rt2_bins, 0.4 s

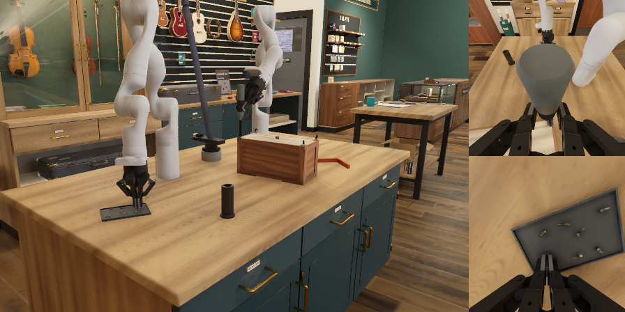R 260 -630 28, 0 0 -100, -74 -67 0, 2. L 262 -86 297, 0 -77 -64, -100 0 -1, 30. Camera 1226 -1304 464, -62 75 -24, 77 64 1

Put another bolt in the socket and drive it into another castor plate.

0 128 128 128 128 128 128 255 128 130 128 128 128 128 255
